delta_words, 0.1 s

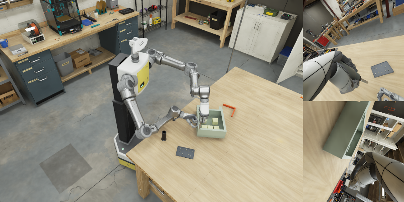R 360 1382 1175, 50 32 -80, 83 8 55, 0, tips 19 45 122, 20 57 123, 7 48 69, -11 46 61. L 369 1233 1122, 3 100 6, 0 -6 100, 22, tips 15 -30 133, 26 -69 135, 7 -69 134, -11 -46 61. Base. Camera 1554, -1 68 74, 100 1 0

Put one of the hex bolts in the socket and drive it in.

R right 12 up 6 away 5 tipaway 1 ccw 1 tipright 7t501504499i500496499m500500500r500500500 L up 1 close 15t493465485i498516494m499515493r500501500 B500500500
